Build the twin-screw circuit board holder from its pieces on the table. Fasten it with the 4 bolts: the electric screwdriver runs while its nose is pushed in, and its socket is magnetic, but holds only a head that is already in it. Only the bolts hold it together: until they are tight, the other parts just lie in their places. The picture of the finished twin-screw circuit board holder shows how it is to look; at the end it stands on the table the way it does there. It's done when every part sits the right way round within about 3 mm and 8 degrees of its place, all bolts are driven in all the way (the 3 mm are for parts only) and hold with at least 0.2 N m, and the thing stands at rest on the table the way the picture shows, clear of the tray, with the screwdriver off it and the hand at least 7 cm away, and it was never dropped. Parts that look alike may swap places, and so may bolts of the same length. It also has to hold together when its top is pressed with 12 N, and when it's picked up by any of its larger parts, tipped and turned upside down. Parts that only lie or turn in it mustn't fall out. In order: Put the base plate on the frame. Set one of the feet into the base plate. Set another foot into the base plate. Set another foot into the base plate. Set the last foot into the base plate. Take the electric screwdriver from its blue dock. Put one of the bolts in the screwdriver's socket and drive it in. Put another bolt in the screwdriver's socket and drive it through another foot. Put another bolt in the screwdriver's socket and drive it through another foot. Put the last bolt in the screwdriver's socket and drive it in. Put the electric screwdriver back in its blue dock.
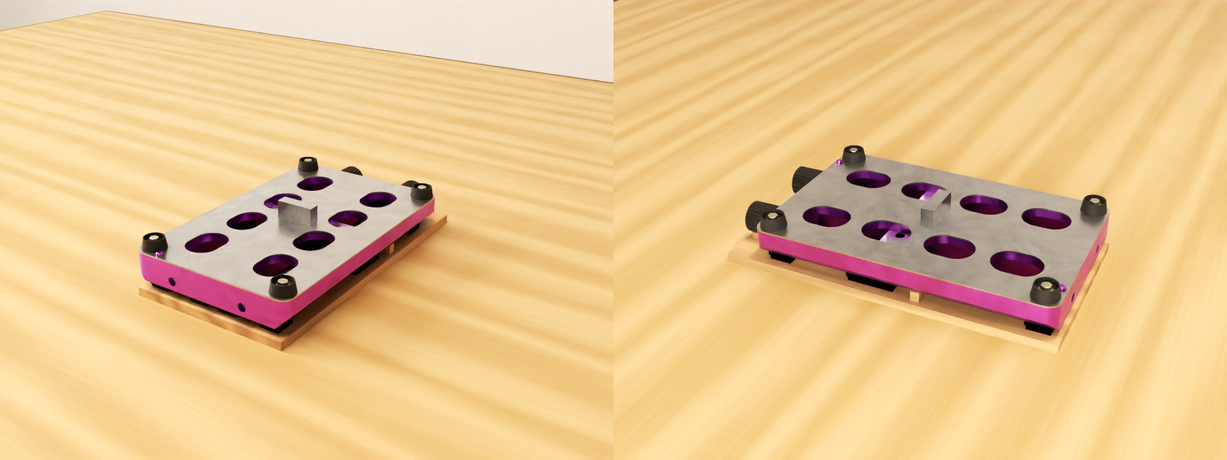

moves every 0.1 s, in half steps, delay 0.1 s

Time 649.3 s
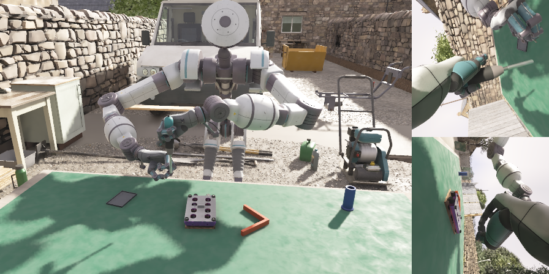C519 R458645538525541412590456505000t525549633i528567636m509555582e369603678 L458597511447539425582503443000t585382597i530461589m507460573e610588581

R478504509526522482500
R479504509526520482500
R478504507525522484500
R476504506527522485500
R477506504528522483500
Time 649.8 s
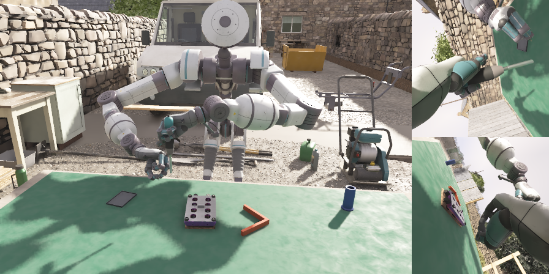C519 R452646540517558420580445477000t525549633i528567636m509555582e367601683 L458597511447539425582503443000t585382597i530461589m507460573e610588581

R475506503526522482500
R477508504526522482500
R477508504526522482500
R475508503526522482500
R474508501526522482500
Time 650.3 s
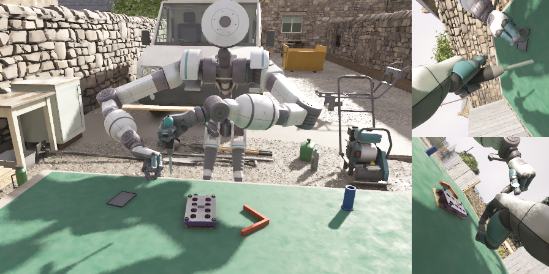C519 R446649541513573433564442450000t525549633i528567636m509555582e366598685 L458597511447539425582503443000t585382597i530461589m507460573e610588581

R474508501528520483500
R471508502528520483500
R470510501526522482500
R471514502526522482500
R472512500526522482500
